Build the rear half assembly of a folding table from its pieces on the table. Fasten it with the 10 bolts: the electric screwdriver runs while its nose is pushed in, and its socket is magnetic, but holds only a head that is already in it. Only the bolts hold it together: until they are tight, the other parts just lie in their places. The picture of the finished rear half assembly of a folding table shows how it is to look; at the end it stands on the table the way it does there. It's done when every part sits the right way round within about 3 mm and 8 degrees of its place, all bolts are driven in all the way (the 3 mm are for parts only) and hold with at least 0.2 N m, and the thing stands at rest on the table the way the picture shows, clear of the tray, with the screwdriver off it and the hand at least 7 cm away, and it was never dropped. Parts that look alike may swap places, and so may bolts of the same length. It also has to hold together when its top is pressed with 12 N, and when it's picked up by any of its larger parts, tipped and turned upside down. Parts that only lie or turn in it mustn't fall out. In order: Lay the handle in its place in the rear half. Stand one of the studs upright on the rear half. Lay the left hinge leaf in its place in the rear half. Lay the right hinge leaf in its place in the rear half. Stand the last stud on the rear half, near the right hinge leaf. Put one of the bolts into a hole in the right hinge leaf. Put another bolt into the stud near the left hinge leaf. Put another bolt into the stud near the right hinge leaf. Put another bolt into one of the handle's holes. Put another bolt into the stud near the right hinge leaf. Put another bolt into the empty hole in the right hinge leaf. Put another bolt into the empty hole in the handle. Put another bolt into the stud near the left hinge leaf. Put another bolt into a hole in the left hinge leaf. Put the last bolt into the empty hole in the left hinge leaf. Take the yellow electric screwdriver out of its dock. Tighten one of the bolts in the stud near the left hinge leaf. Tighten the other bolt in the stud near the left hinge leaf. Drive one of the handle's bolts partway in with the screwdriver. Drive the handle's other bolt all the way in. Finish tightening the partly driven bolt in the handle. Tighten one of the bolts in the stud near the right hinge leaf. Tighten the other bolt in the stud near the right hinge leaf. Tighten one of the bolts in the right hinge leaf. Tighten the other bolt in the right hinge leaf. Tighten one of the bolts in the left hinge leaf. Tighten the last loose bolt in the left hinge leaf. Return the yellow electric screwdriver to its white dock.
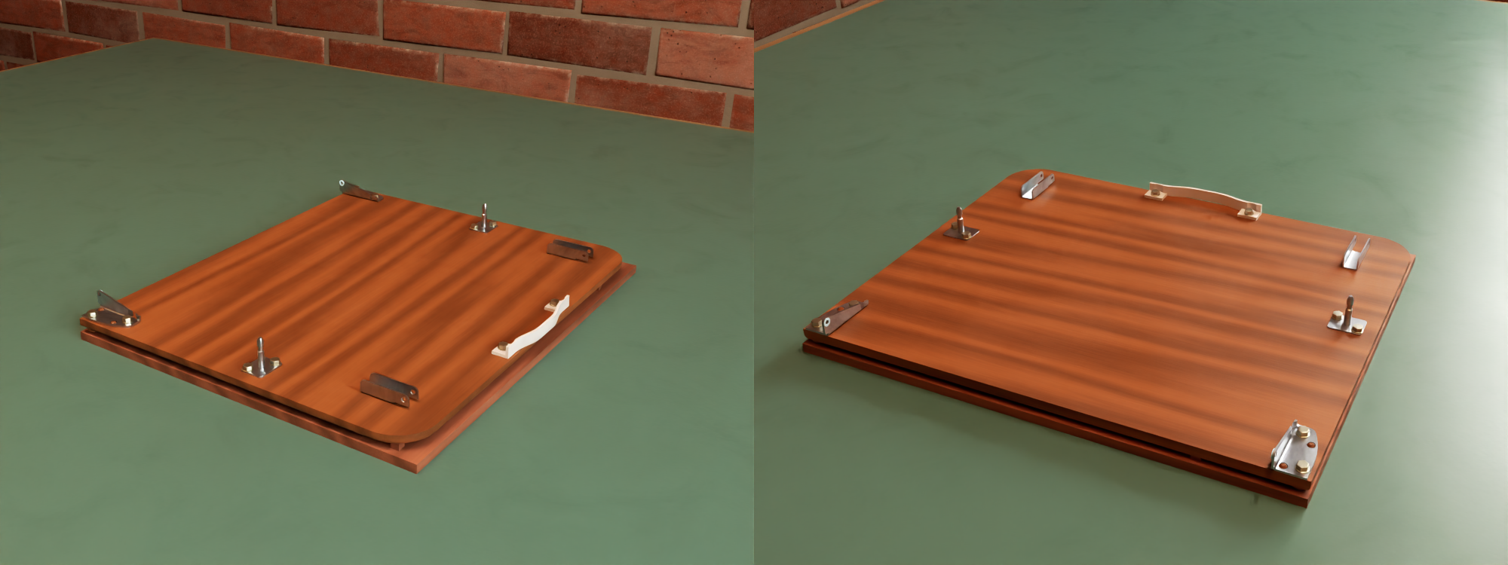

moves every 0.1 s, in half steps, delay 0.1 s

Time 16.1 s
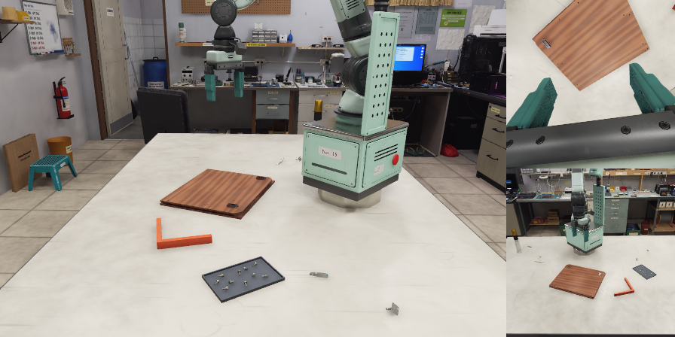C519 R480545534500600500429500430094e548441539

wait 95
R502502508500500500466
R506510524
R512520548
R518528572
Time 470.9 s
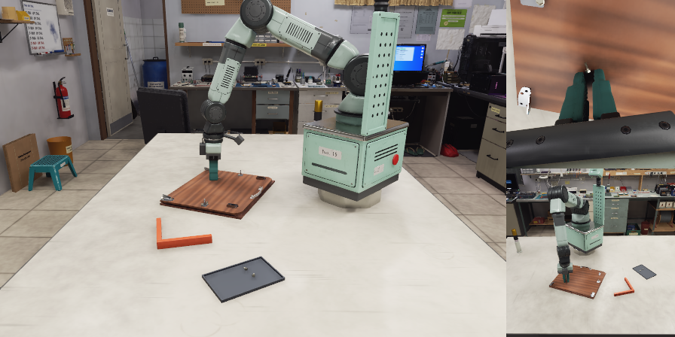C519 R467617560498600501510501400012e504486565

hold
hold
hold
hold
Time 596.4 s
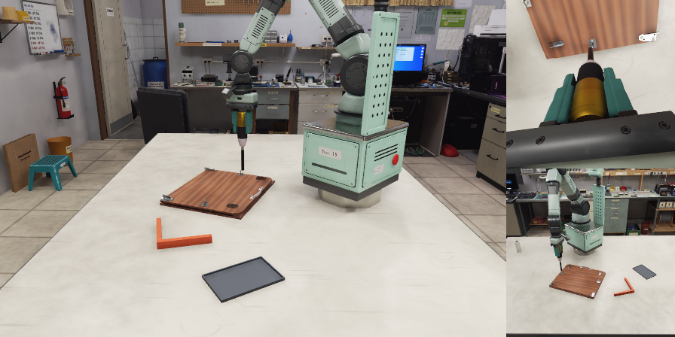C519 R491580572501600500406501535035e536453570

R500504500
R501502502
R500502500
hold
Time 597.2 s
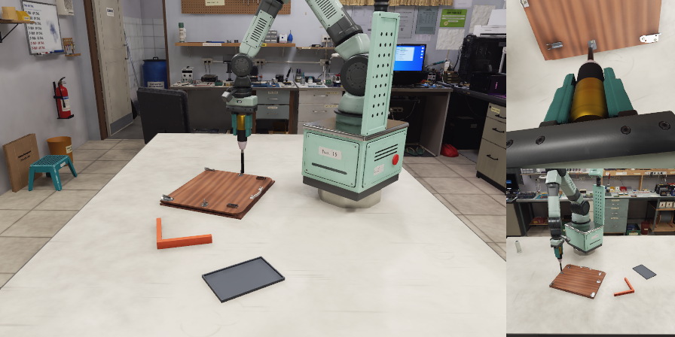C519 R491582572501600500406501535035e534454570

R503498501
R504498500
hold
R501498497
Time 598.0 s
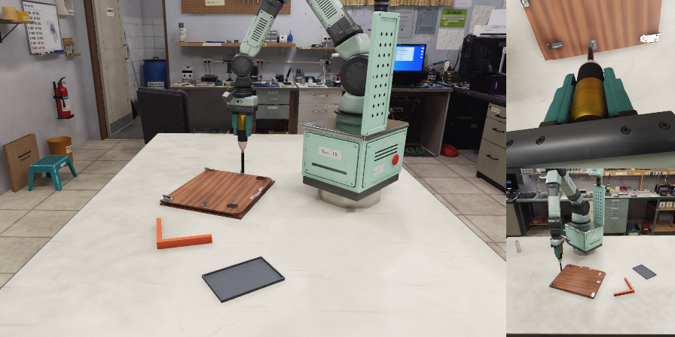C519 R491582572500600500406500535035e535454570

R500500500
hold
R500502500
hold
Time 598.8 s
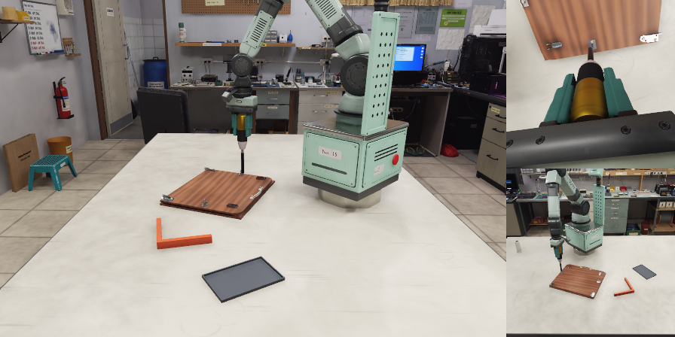C519 R491582572501600500406501535035e534454570

hold
hold
hold
hold
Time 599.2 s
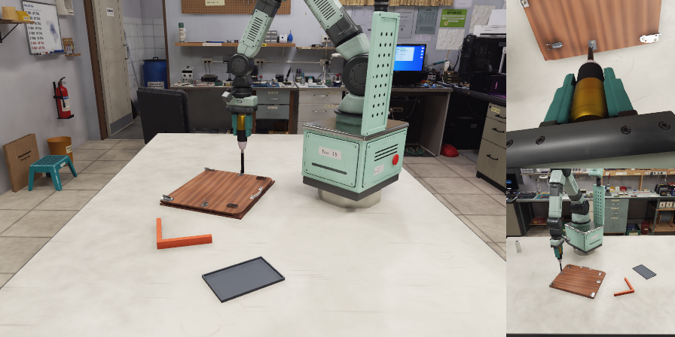C519 R491582572501600499406501535035e531453562

hold
hold
R500500500
R502502499
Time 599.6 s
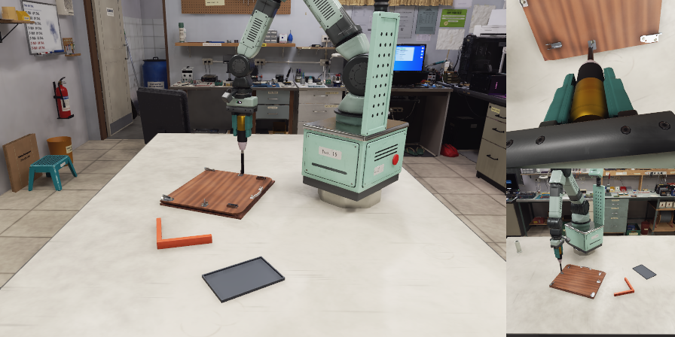C519 R491582572500600500406500535035e531453562

R502504499
hold
hold
hold
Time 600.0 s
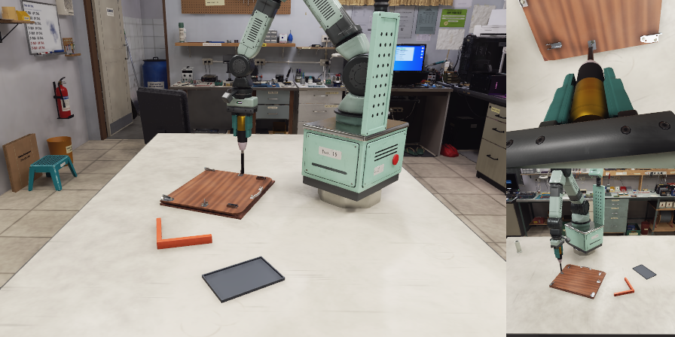C519 R491583572500600500406500535035e531453562

R500500500
R500498500
hold
hold
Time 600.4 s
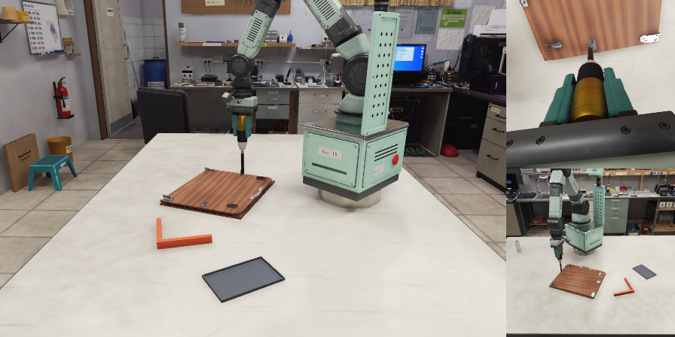C519 R491582572500600500406500535035e531453562

hold
hold
Re493500483
hold
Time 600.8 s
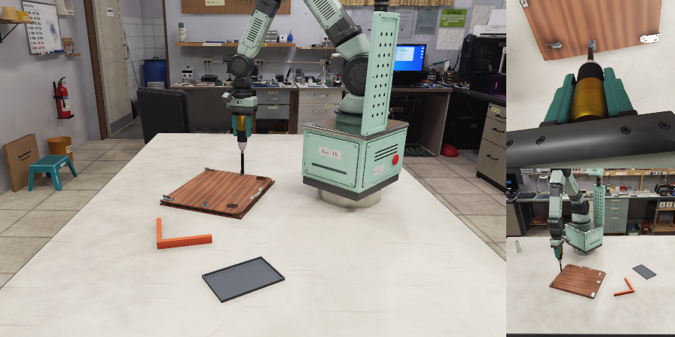C519 R491582572500600500406500535035e531453562

hold
hold
hold
R500500500
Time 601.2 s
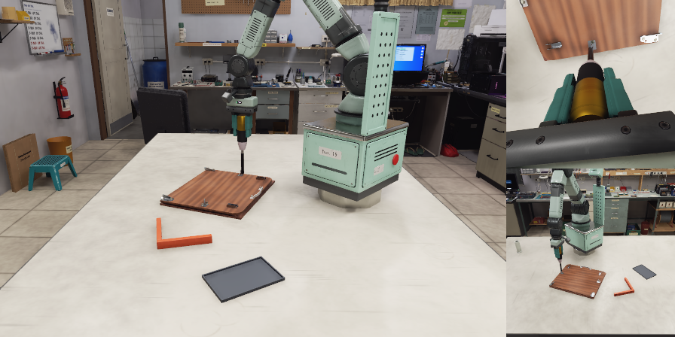C519 R491582572500600500406500535035e530453560

R500504500
hold
R502504499
R502504499
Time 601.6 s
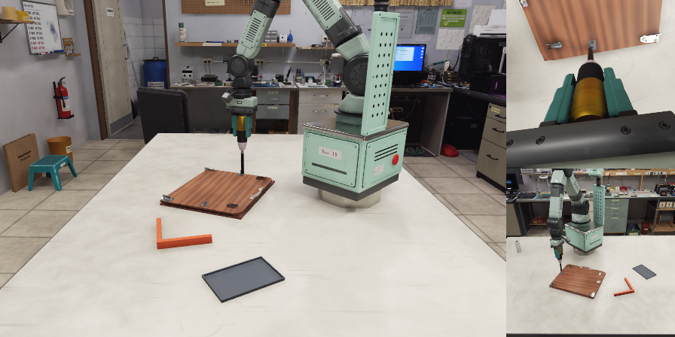C519 R491583572501600500406501535035e530454560

hold
R500506500
hold
hold
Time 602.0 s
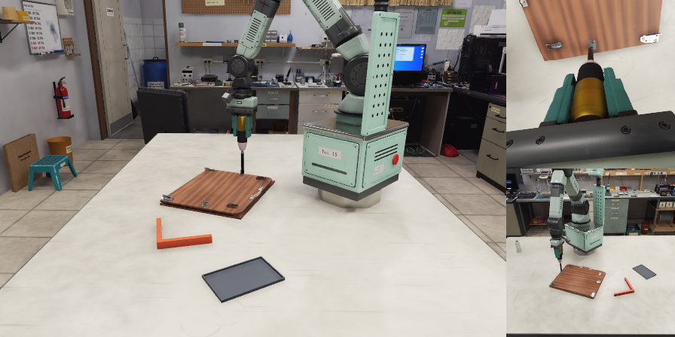C519 R491583572500600500406500535035e530454560

hold
hold
hold
R502506499
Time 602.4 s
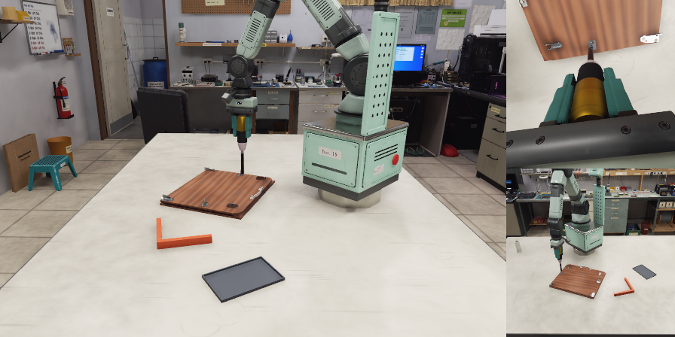C519 R491583572501600500406501535035e530454560

hold
hold
hold
hold
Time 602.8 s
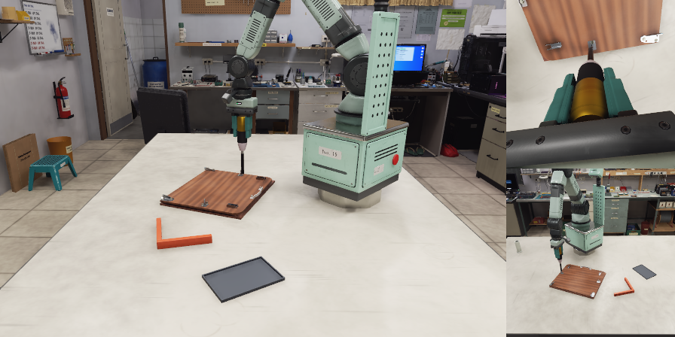C519 R491583572500600500406500535035e530454560

hold
R500506500
hold
hold
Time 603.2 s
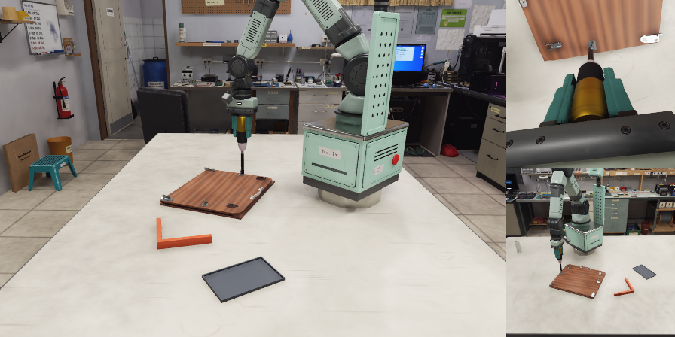C519 R491583572501600500406501534035e530454560

hold
R502506499
hold
hold
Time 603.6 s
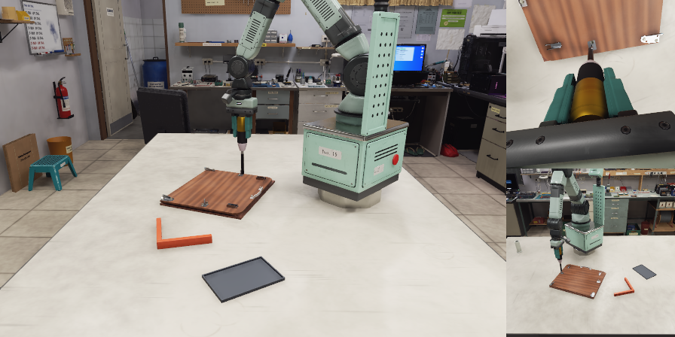C519 R491583572501600500406501535035e529454560

hold
hold
hold
hold
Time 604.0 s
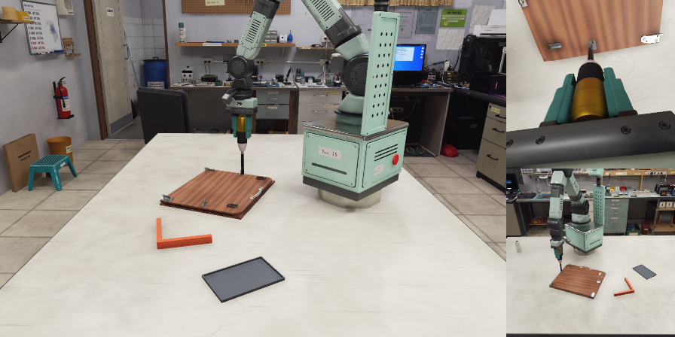C519 R491583572500600500406501535035e529454560

hold
R500506500
hold
hold
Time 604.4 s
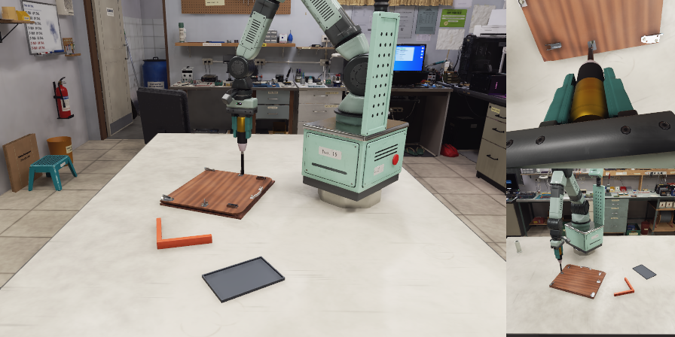C519 R491584572501600500406501534035e529454560

hold
hold
hold
R502506499
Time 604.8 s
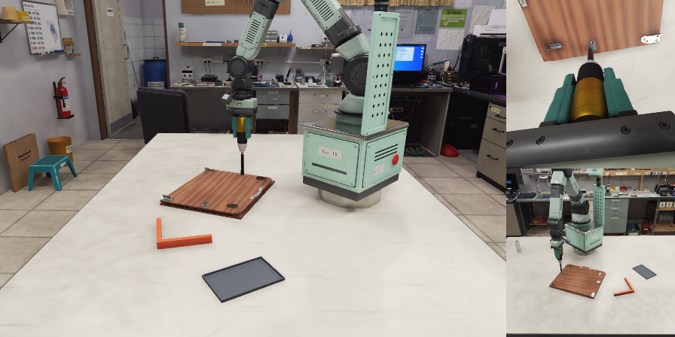C519 R491584572501600500406501535035e529454560

hold
hold
hold
hold
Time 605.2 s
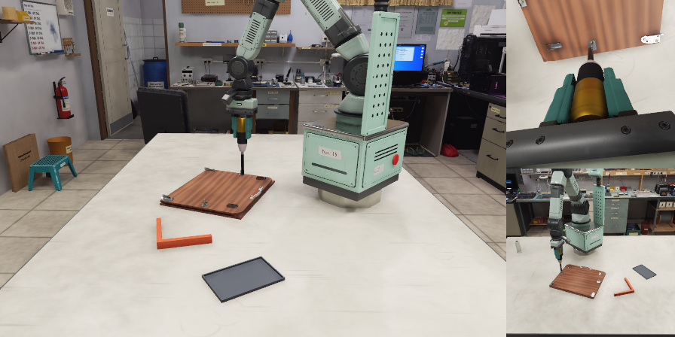C519 R491584572501600500406501534035e529454560

hold
hold
hold
hold
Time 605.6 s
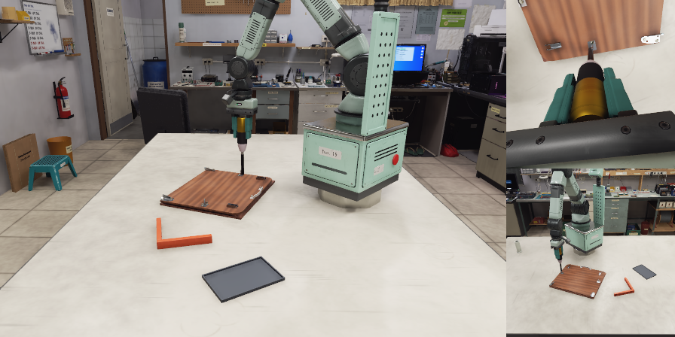C519 R491584572500600500406501534035e529454560

hold
hold
hold
Re475506445
hold
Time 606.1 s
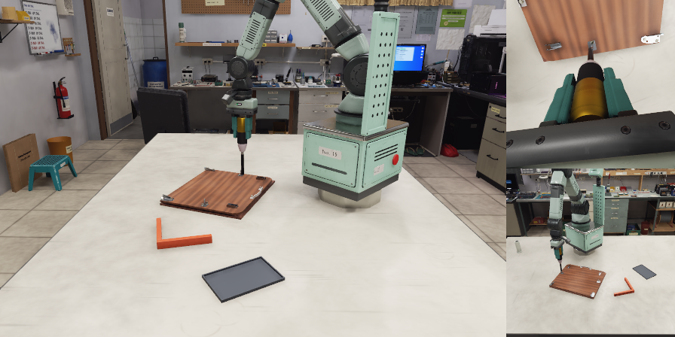C519 R491584572500600500406501534035e529454560

hold
hold
hold
R502502499500498500500
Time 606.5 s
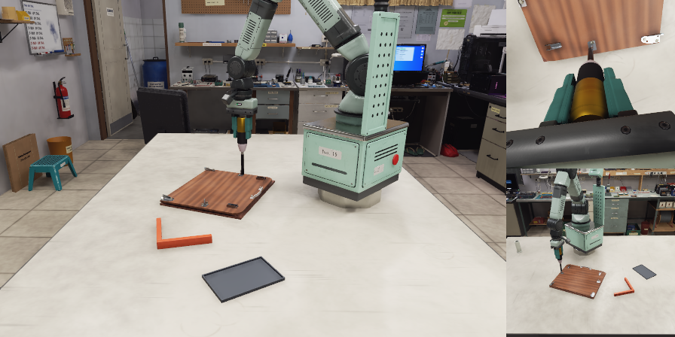C519 R491584572501600500406501535035e527455553

R502500499500494500500
R500498500499490498500
R500496500499490498500
R502492499
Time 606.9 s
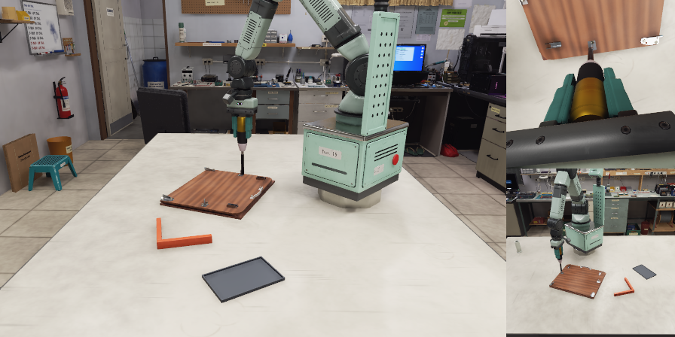C519 R491583572501600500405501531035e527454553

R502488499500498500500
R500488500
hold
hold
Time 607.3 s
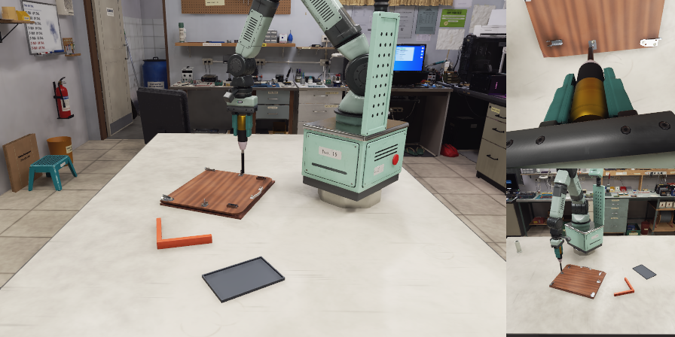C519 R491582572501600500404501528035e528453552

hold
hold
R500496500
R502482499
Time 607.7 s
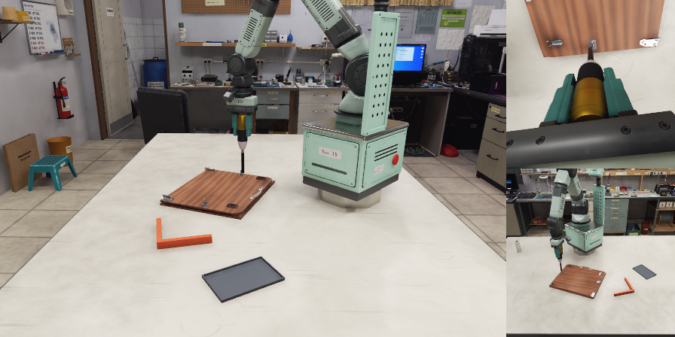C519 R491582572501600500404501528035e528453552

R504468498501500502500
R507472487507498510500
R514488475515498515500
R520500469520500516500
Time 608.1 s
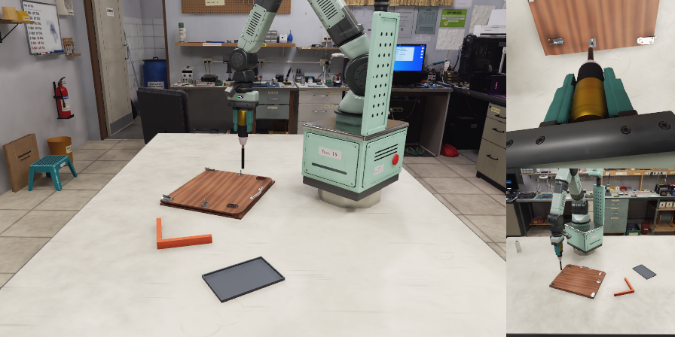C519 R492578571499600501404499528035e533450550

R520504469521500518500
R515504474517500516500
R512502480511500512500
R509500486508500507500
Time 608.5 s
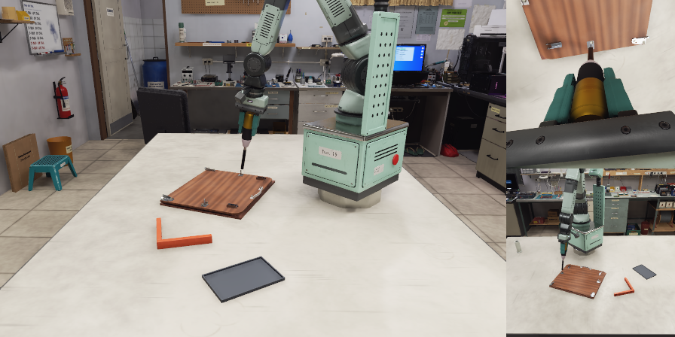C519 R496578564485598516405481526035e536448537

R507500492506500506500
hold
R501498497
hold
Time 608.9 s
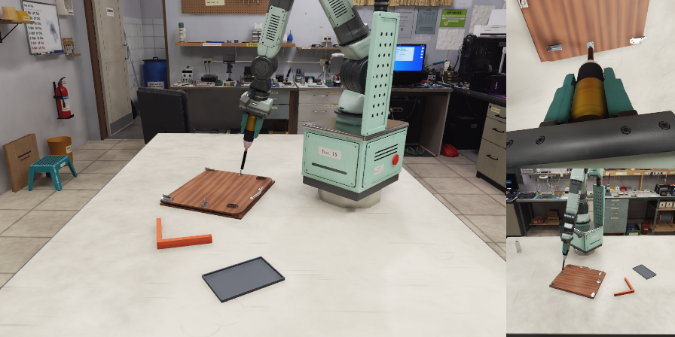C519 R497579562480596520406476525035e536448532

hold
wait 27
R497504499
R493510495
R491514496
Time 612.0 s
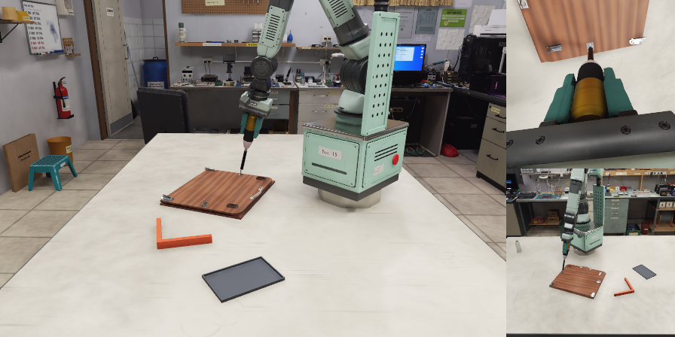C519 R497579562481596520406476525035e536448532

R493516499
R496514502
R498508501
R501504502
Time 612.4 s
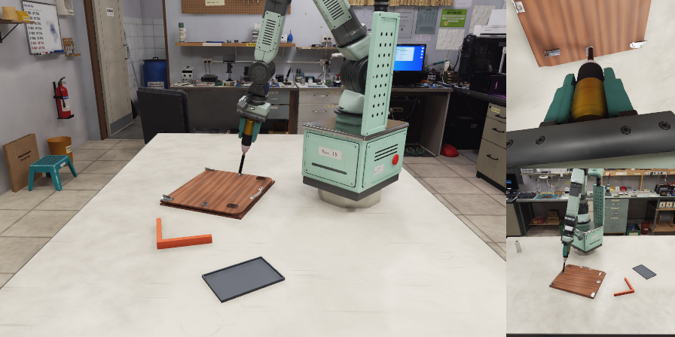C519 R495582562481596520406476525035e532450532

R501502502
hold
R502500499
R501500497
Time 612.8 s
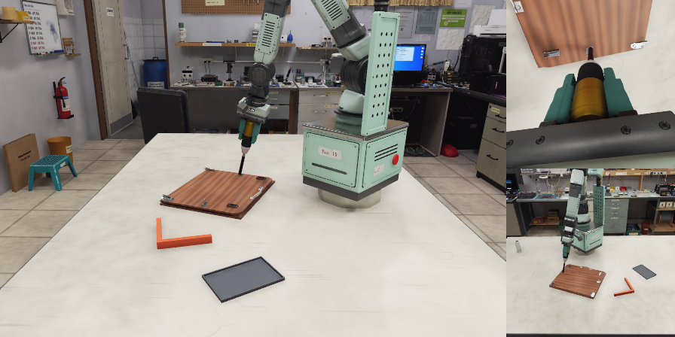C519 R495583562481596520406476525035e531451533

R499500498
R497498499
R496498502500500500500
hold
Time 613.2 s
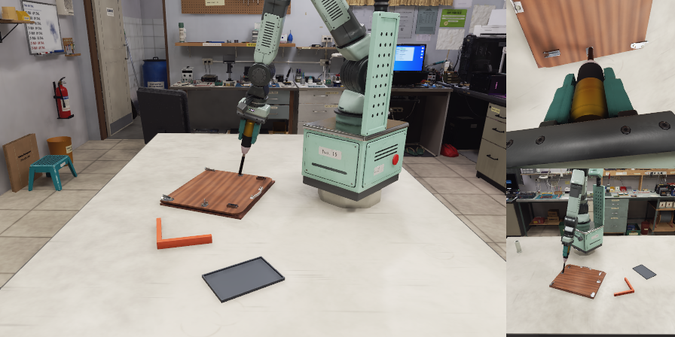C519 R495583562481596521406476525035e531451532

R501500502
R504500503
R504500500
R499498503497502495500
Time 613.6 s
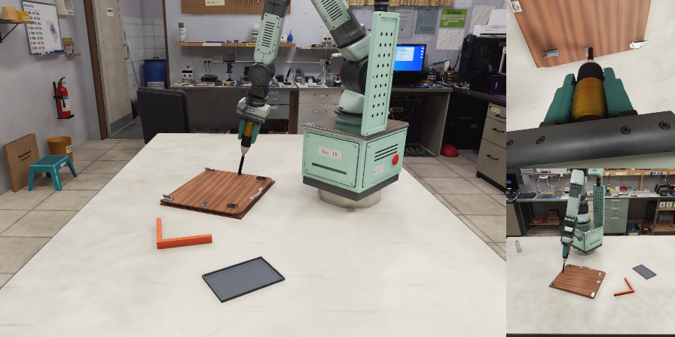C519 R495583562480596521406475525035e531451533

R490496507492502489500
R485496515486500487500
R484498517485500485500
R484498517485500485500
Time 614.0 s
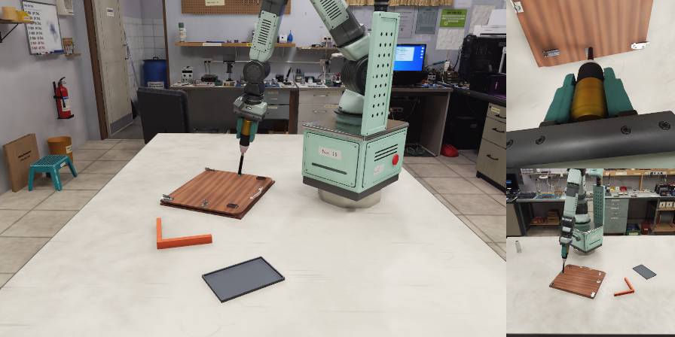C519 R493583564485598516405482527035e531451539

R484498517485500485500
R484500517484500486500
R484500517486500487500
R489500513490500490500
